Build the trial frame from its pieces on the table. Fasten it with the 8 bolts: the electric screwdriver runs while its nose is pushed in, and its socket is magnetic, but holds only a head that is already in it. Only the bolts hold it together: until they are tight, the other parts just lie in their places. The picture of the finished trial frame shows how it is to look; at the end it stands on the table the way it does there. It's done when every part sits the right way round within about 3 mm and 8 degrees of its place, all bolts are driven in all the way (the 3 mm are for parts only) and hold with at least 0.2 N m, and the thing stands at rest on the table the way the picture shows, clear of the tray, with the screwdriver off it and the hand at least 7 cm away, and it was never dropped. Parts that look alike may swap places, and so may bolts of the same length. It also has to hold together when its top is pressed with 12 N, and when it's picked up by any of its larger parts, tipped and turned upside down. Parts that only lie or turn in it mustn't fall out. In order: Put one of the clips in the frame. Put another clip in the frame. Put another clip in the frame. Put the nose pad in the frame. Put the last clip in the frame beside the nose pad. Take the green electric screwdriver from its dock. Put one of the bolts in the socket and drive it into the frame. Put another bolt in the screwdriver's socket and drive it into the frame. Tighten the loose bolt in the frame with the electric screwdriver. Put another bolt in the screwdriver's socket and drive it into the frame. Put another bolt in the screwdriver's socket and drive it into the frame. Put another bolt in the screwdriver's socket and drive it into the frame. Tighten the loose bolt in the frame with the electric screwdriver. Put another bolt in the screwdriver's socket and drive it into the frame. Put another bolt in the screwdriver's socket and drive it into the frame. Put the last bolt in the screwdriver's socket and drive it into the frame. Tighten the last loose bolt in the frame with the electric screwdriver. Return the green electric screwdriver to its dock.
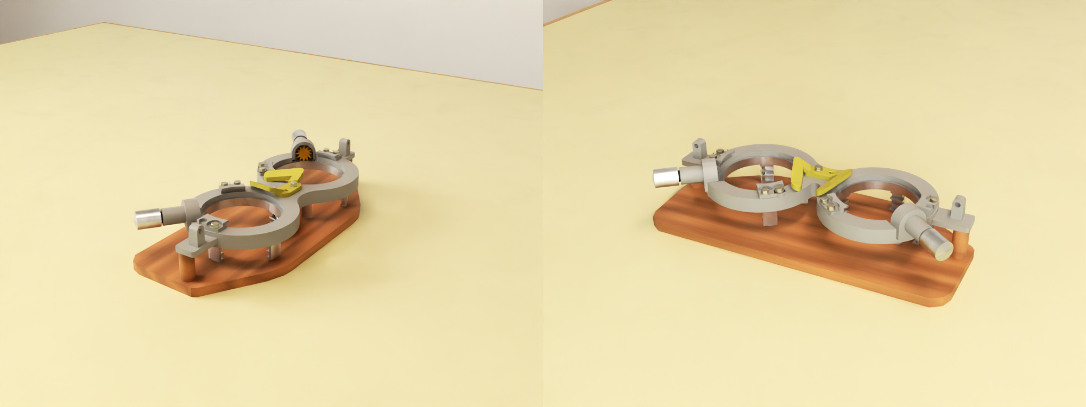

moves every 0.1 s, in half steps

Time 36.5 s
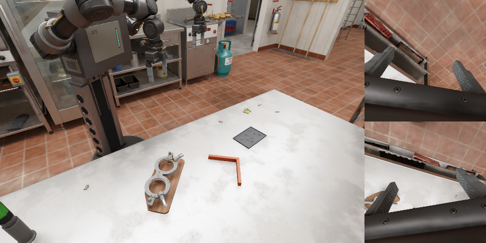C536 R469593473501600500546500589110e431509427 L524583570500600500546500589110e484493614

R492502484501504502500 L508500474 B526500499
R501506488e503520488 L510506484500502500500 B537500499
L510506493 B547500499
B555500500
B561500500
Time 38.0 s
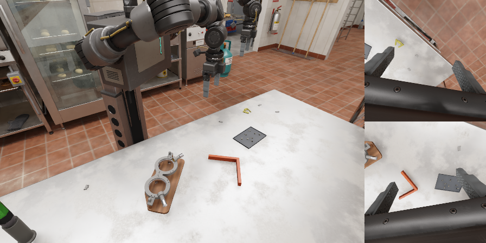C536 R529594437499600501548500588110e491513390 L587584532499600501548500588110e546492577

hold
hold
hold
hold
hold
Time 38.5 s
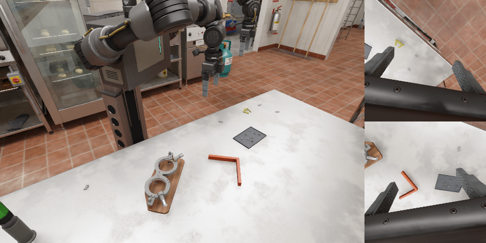C536 R529594437500600500548500588110e491513390 L586584533500600500548500588110e546492578

hold
hold
hold
hold
hold
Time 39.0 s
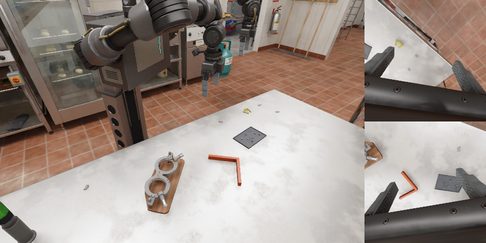C536 R528593437500600500548500588110e491513390 L586584533500600500548500588110e546492578

hold
hold
hold
hold
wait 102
L502496504
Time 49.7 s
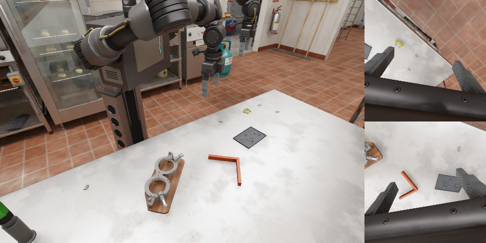C536 R528593437500600500548500588110e491513390 L586583533500600500548500588110e546492578

L503492507497502499500
L503488512495502498500
L504484518494502496500
L508480525493504495500
L509478529490504494500
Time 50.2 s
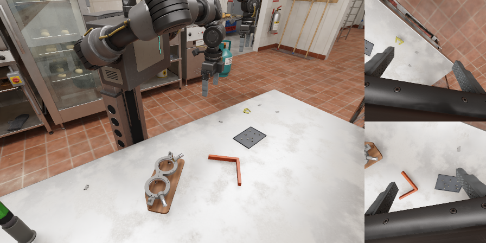C536 R528593437500600500548500588110e491513390 L588579538503600495551503586110e542492584

L509478533488504494500
L509478542488506493500e470506552
L508480549488506493500
L507486556488504493500
L507494565488504493500e464526564
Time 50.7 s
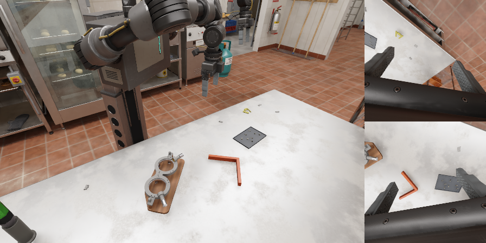C536 R528593437500600500548500588110e491513390 L590574551509598482555510583110e534496600

L507504570488504493500
L502514570488506493500
L498526570486506493500e467550567
L495538564487508495500
L494548552487512495500
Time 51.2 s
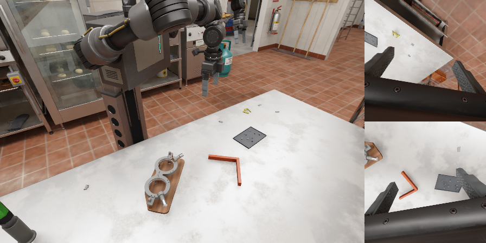C536 R528593438500600500548500588110e491512390 L590581569513594468561518577110e525508618

L491558537485514496500
L491566522482518495500
L492572506482522495500e497592535
L491576486484526494500e507594523
L491578467483530493500e517596512
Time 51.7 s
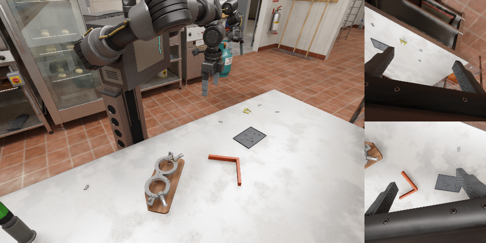C536 R528593438500600500548500588110e491513390 L588600571509587451577526559110e523532629

L493574448485534492500e525592501
L496568431484538490500
L494564418486542489500e544584477
L495554407487546486500e554576465
L496550398488548484500e560562454
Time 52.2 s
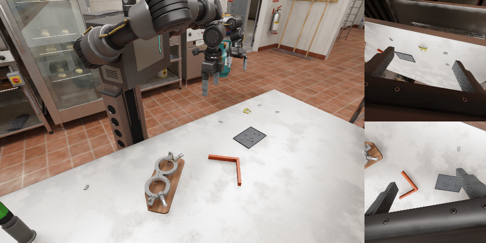C536 R528593438500600500548500588110e491512390 L586617550495578438595522521110e533555624

L496540393491550482500e563546446
L491532393495552480500e566534438
L493524401499552479500e564520434
L490522409500552478500e564506430
L492518418504554476500e562496426
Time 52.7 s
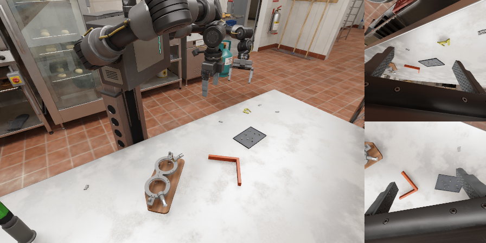C536 R528593437500600500548500588110e491513390 L584625523480579442596503471110e551564607

L493514430507552477500e558480426
L497510444511550477500e551472427
Re502496499 L503504454513548476500e544462426
L507500468515544475500e538456431
L513496476517544474500e532448432
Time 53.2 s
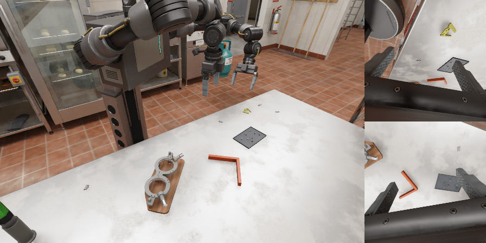C536 R528593437500600500548500588110e491512390 L585627510476589462572490431110e564555587

L516496488519542475500e525448437
Re500500500 L524488495519538475500e520446444
L527480500518534478500e515442448
L527480505517530481500e509444454
L528480511517526481500
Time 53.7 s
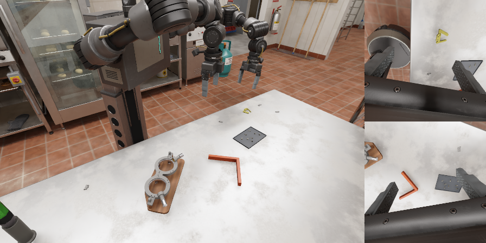C536 R528594437500600500548500588110e491513390 L592624510487598484543491410110e569540572

L530476512516522483500e501454464
L528474511515520484500
L523476511514516487500e499460474
L519480511513512489500
L515484508509510491500
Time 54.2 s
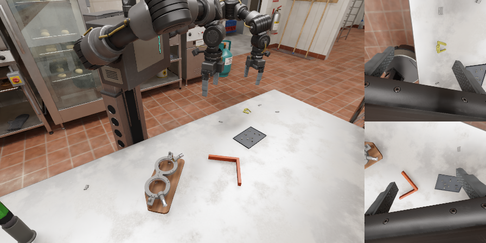C536 R528593437500600500548500588110e491512390 L598618513498600498527499404110e569530564

L512488507505506493500e497482490
L507492505503504496500
L501496502502502499500
hold
hold
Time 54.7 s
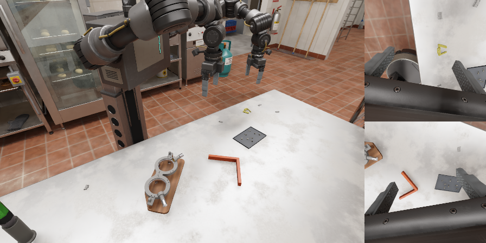C536 R528593437500600500548500588110e491512390 L600616514500600500525500403110e569527563

hold
hold
L500500500
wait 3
R500500500500502500500 L500502500500500500460
R496502497500508500500 L504506498500498500460
R495504494500518500500e492492497 L510514497500494500460
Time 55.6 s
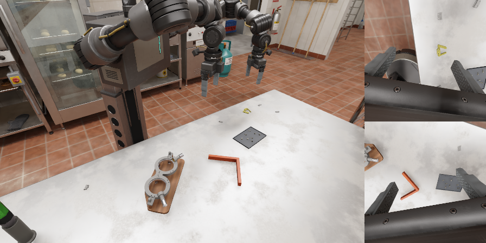C536 R528594437500600500552500586110e491513390 L600617514500600500526500403098e569528562

R492506488500534500500e485480496 L518528496500490500460
R490508483500550500500e480472494 L525542492500488500460
R483510475500566500500e476474487 L535556490500484500460
R479514470500578500500 L542566486499480498462
R478516468500586500500 L549570486499476498500
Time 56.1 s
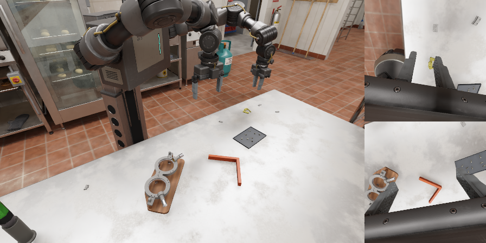C536 R524597431500600500590500543110e486508387 L609631511499600500540500408026e572537555

R478518468500590500500e484504470 L551566487499476498500
R478518468500592500500e479494475 L543556488499482498500
R476516469500590500500 L531542490499486498500
R476516469500590500500 L520528495499490498500
R478518468500590500500 L513514496500494500500
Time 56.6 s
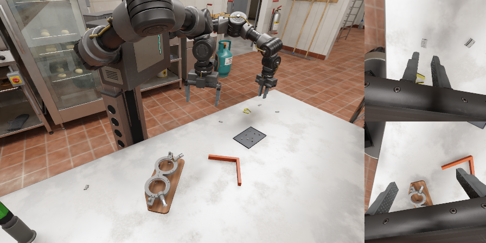C536 R518602422500600500592500460110e482511378 L618643509500600499553500415024e573548544

R478518468500590500500e483518468 L505506497
R479516470500590500500
R479514470500590500500e482512471
R479514470500590500500e479496479 L500498500
R478516468500590500500
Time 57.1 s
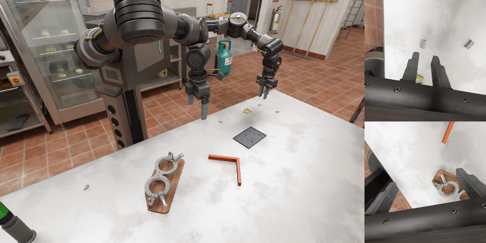C536 R512606414500600500531500405110e476514370 L619644509499600500553500415024e573549542

R476518469500592500500e477508475
R478518468500590500500
R478516468501590502500
R478516468501590502500
R480516467498588501500
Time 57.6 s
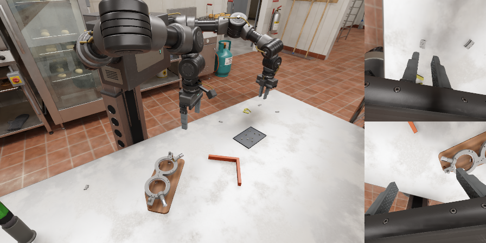C536 R506611405500600501448500414110e470519362 L619644509499600500553500415024e573549542

R480516467498590501500e476512478
R481516469500592500500
R479516470500590500500
R477518471500590500500
R478518468498590501500e474514479
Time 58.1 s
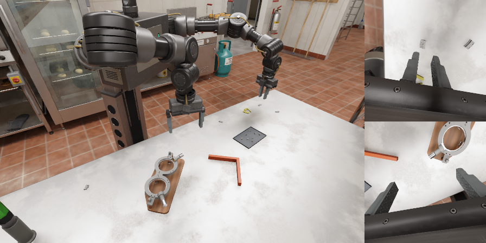C536 R501616397500600500401500483110e463524356 L619644509499600500553500415024e573549542

R478518468498590501500
R479516470500590500500
R477518471500590500500
R478518468500590500500e471514481
R478518468500588500500
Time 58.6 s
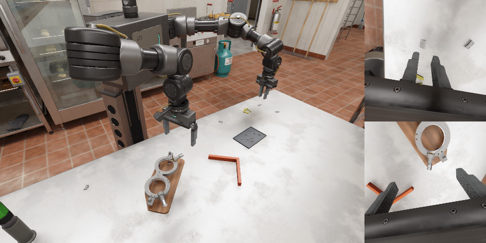C536 R495620389500600500417500556110e455528350 L619644509499600500553500415024e573549542

R478516468500588500500
R480514472500582500500
R484512476500570500500e479508488
R489510481500554500500
R492506488500536500500
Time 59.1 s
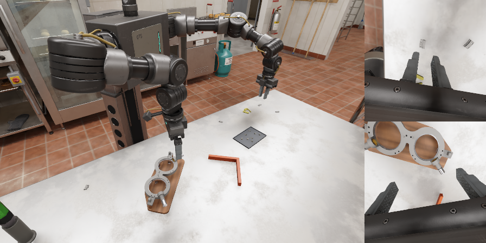C536 R491624382500600500477500597110e448532346 L619644509499600500553500415024e573549542

R495504494500522500500
R498500496
hold
R500500500
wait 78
L500502500
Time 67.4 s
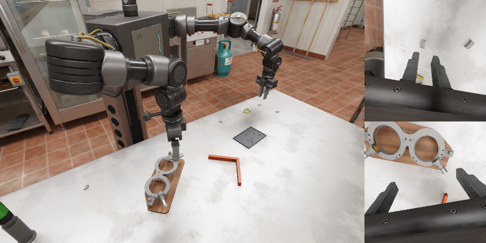C536 R490624381500600500483500599110e447532345 L619644509499600500553500415024e573549542

L500506500
L501514502500498500500
L500522504502496499500
L500530504499494498500
L500536504499494498500
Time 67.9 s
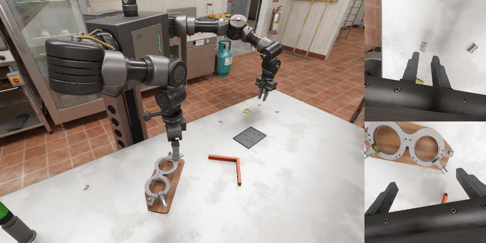C536 R490624381500600500483500599110e447532345 L619649509500600500556500417024e573552542

L499538507500494500500
L501532506500494500500
L500526504
L499516503500498500500
L498508501
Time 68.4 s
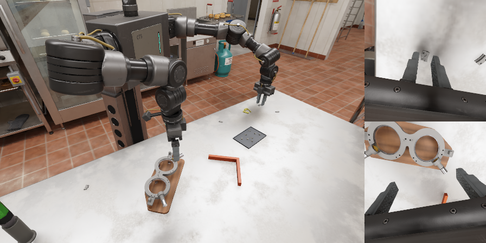C536 R490624381500600500483500599110e447532345 L619657511500600500559500419024e573558541

L500502500
hold
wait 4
L500502500
hold
L500504500
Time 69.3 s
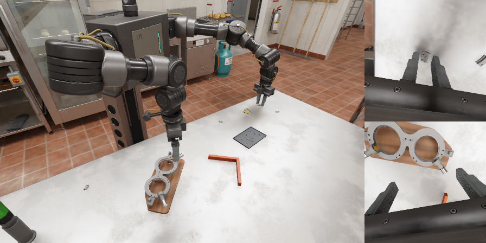C536 R490624381500600500483500599110e447532345 L619657511500600500559500419024e573559541

hold
L498504501
L498504501
L500504500
L500504500
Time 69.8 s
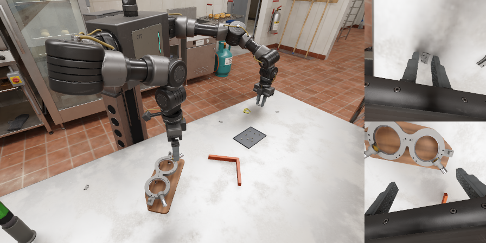C536 R490624381500600500483500599110e447532345 L619658511500600500559500420024e572559540

L500504500
L501504502
L501504502
L498504501
L500500500
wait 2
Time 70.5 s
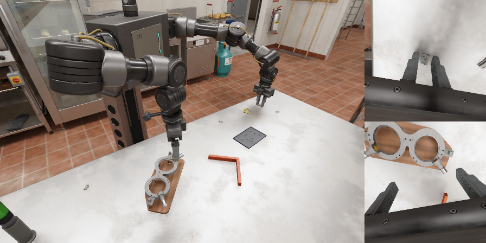C536 R490624381500600500483500599110e447532345 L619659511500600500559500419024e572560540

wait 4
L500500500500500500497
hold
hold
hold
L498500501500500500497
hold
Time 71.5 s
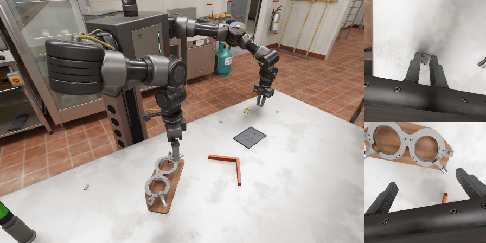C536 R490624381500600500483500599110e447532345 L619659511500600500559500419018e572560540

L500500500500500500497
hold
L500500500500500500497
hold
L500500500500500500497
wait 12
L500498500
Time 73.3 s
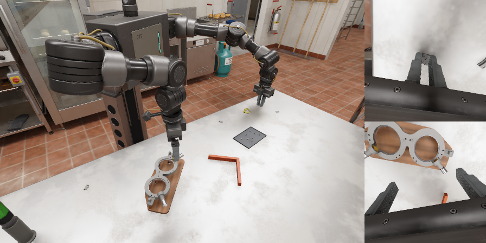C536 R490624381500600500483500599110e447532345 L619659511500600500559500419014e572560540

L500496500
L500488500
L498480501
L498470501
L500460500
